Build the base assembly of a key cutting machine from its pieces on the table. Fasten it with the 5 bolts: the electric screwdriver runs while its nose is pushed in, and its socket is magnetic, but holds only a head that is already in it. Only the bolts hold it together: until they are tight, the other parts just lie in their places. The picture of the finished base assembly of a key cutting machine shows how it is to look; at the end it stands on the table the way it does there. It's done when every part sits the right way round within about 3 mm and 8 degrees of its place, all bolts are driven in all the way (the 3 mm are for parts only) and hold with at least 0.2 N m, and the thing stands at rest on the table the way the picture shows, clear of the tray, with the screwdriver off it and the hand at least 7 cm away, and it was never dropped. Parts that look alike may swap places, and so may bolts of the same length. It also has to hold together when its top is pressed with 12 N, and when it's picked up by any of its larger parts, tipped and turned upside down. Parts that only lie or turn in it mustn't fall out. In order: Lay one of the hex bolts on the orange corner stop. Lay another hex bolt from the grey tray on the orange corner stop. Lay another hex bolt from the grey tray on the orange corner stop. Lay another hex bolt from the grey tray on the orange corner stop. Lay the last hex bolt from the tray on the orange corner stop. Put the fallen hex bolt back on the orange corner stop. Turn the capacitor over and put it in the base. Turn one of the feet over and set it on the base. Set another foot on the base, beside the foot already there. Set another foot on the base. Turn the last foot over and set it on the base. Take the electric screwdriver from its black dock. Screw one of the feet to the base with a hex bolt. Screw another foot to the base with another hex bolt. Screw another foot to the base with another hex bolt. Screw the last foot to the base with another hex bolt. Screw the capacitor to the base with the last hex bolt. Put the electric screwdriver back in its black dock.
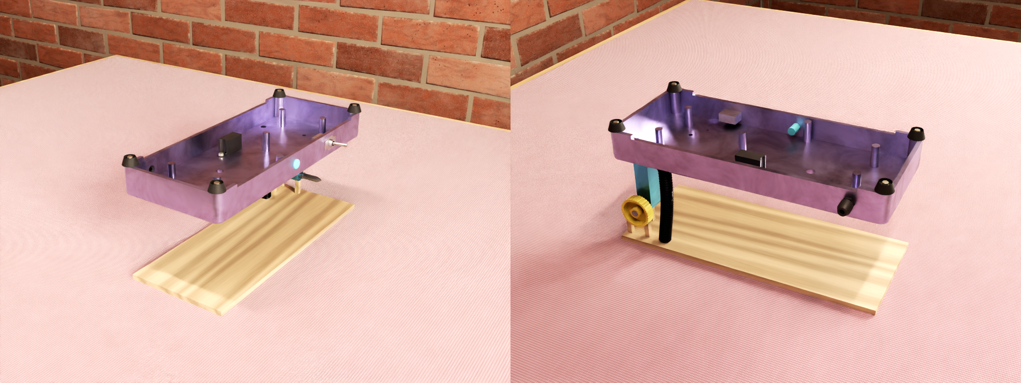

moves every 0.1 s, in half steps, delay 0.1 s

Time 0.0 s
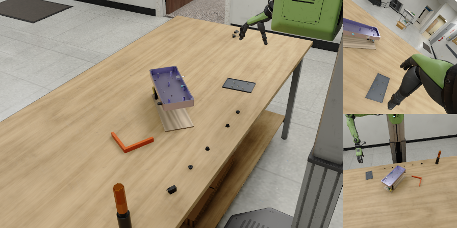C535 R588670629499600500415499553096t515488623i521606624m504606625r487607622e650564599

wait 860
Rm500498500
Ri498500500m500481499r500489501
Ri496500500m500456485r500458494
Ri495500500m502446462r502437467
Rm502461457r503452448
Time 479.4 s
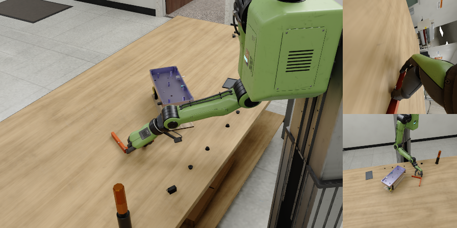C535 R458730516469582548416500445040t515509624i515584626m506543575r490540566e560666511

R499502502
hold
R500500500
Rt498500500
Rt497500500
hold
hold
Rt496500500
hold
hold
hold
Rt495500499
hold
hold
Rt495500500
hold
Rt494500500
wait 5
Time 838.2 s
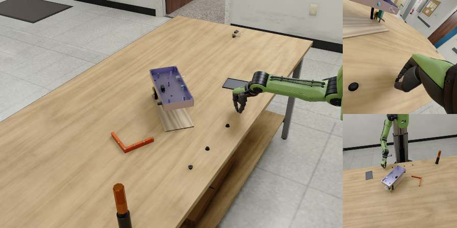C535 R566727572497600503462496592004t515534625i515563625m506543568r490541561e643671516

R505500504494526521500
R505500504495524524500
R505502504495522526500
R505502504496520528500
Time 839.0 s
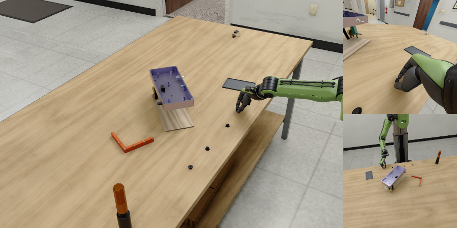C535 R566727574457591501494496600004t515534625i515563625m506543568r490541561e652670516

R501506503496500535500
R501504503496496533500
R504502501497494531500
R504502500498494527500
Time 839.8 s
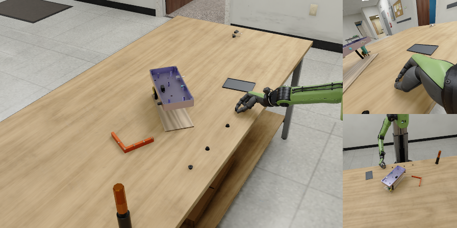C535 R566728574424564493489498599004t515534625i515563625m506543568r490541561e661667516

R503504499499498508500
R503508499500498506500
R499506497
R498506499
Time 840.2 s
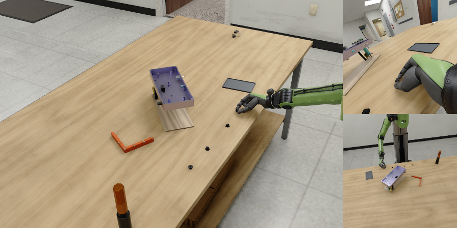C535 R567729573420560491487498599004t515534625i515563625m506543568r490541561e661667516

Ri501495499
R500504500
Rt499505499
R500504500
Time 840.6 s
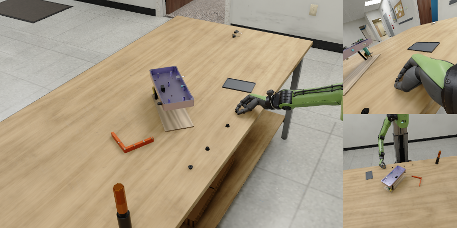C535 R567730573420559491487498599004t515534625i516563626m506543568r490541561e661668515

R502502501
R504502500
Rt501505498
R504500501
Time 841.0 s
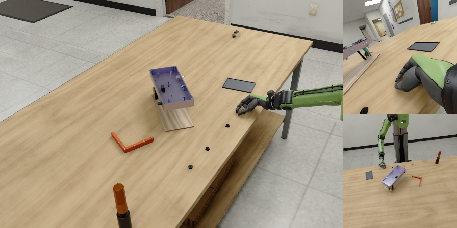C535 R567730573420559491487498599004t515534625i516563626m506543568r490541561e660668515

R504500501
hold
R503502499
hold
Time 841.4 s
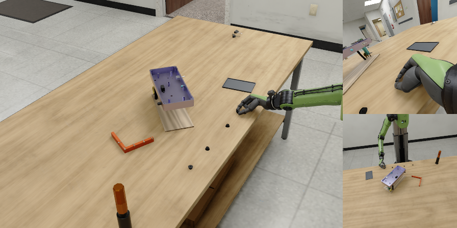C535 R568730573420560491487498599004t515534624i516563626m506543568r490541561e661668516

hold
hold
hold
hold
hold
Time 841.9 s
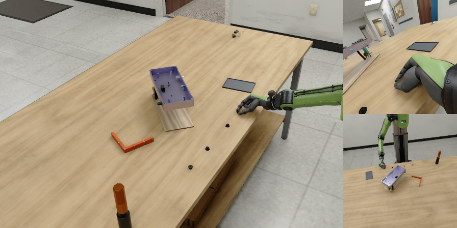C535 R568730573420560491487498599004t516534624i516563626m506543568r490541561e661668516

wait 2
Rt499504499
R502500501t499503499i500497499
Rt500501500i500499500
R503500499t500499500i500501500
R503500499t500497500i500503500
Rt500496500i500504500
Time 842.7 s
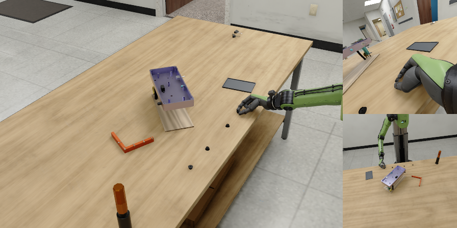C535 R568730573420560491487498599005t516533624i516563626m506543568r490541561e661668516

R502498501500500500500t500493500i500506500m500500501r500500501
R504498501t499494500m500500502r500499503
Rt499496500i499502500m500500502r500499504
Rm500500502
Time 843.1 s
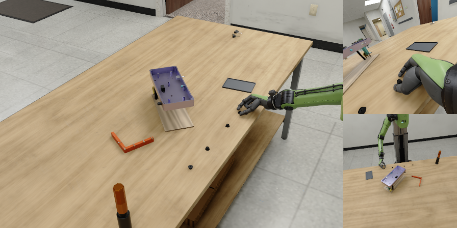C535 R569730573420560491487498599015t516527624i516569626m506543569r490541562e662667516

Rt500499500m500500502r500500502
Rm500500502
Rm500500502
Rm500500502
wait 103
R500496500
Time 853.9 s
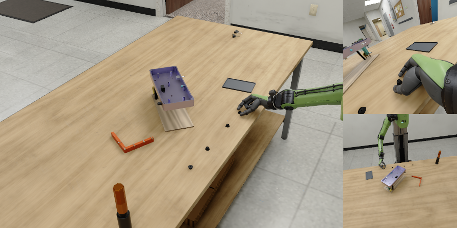C535 R569730574420560491487498599017t515525624i515570626m506543574r490540566e662667516

R500476500
R501458503500498500500
R501450503
R499452497500498500500
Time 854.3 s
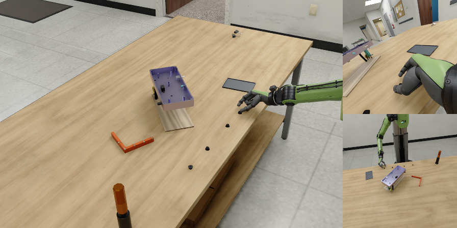C535 R569724574420560490486498599017t515525624i515570626m506543574r490540566e665665518

R497470497
hold
R500500500
hold
hold
